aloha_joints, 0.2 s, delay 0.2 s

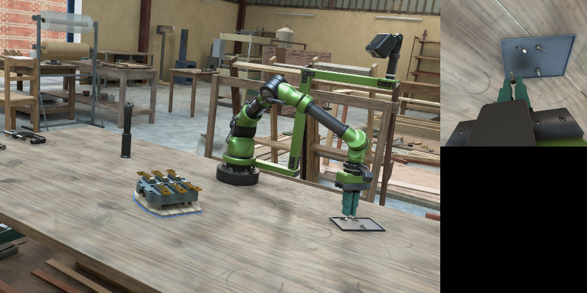R joints -44 52 47 82 -63 72 -152, 155 492 59, 4 6 -100, -79 61 0, 11. Camera 1481 820 532, -83 -51 -23, -54 83 10
[-0.766, 0.903, 0.827, 1.430, -1.102, 1.257, -2.660, 0.11]

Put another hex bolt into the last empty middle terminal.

[-0.456, 0.696, 0.894, 1.721, -1.094, 0.980, -2.612, 0.00]
